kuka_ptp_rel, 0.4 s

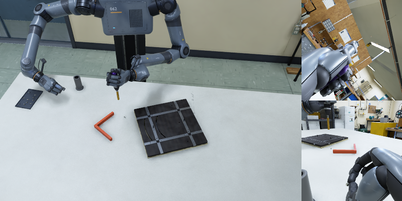R joints -37 68 11 99 140 -61 -57, 325 -389 61, -10 65 -75, 87 42 25, 0, tips 17 40 107, 24 51 109, 6 44 68, -13 42 60. L joints 9 22 -45 119 54 1 58, 476 -120 297, -5 -97 25, -98 1 -18, 0, tips 68 -94 79, 25 -47 84, 6 -38 74, -13 -39 73. Torso joints 655. Base. Camera 1411 43 1087, -69 5 -73, 7 100 0

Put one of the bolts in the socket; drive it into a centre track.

R: PTP_REL {A1 3.56, A2 0.28, A3 -6.10, A4 7.39, A5 0.92, A6 12.34, A7 18.05}
L: PTP_REL {A1 -1.57, A2 -0.80, A3 0.47, A4 1.41, A5 -0.89, A6 -1.40, A7 -0.40}
